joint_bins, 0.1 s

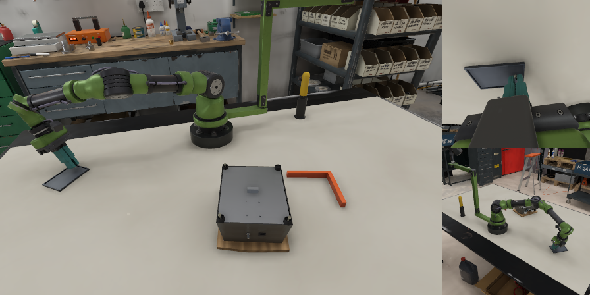R joints 59 73 -63 60 22 121 -36, 81 -492 29, 17 32 -93, -89 46 0, 6. Camera 825 -128 505, -82 16 -56, 22 97 -4

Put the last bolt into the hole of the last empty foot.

126 128 125 133 136 127 140 0
